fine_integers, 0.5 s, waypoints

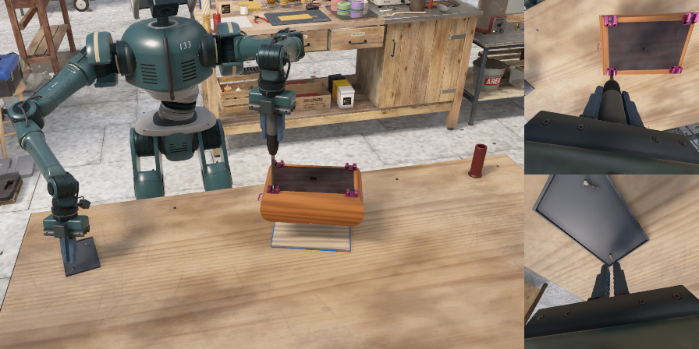R 587 -332 46, 28 -8 -96, 27 96 0, 8. L 593 249 366, 0 0 -100, 54 84 0, 32. Base. Camera 1783 12 994, -84 15 -53, 19 98 -3
58699,-33206,4579,3812,28235,-627,814,59275,24904,36589,8767,30155,-38,3192,0,0,0

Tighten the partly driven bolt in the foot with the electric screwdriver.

58607,-33159,4622,3811,28233,-625,907,59275,24904,36189,8853,30205,46,0,-2,21,1
